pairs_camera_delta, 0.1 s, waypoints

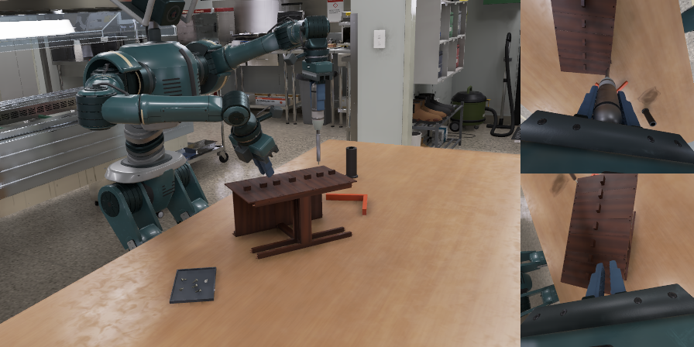R 15 -8 1296, 33 64 69, 69 33 -64, 11. L 160 -192 1473, 5 95 30, -27 -27 92, 34. Base. Camera 595, -5 -95 -29

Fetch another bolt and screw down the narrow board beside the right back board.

R: position x=-34 y=+23 z=-33 rotation rx=-3.5 ry=+2.0 rz=+5.9 | L: position x=-1 y=-1 z=+0 rotation rx=-0.7 ry=+0.1 rz=+0.1 grip=-34 | base forward=+0 left=-1 turn_left=+0.0
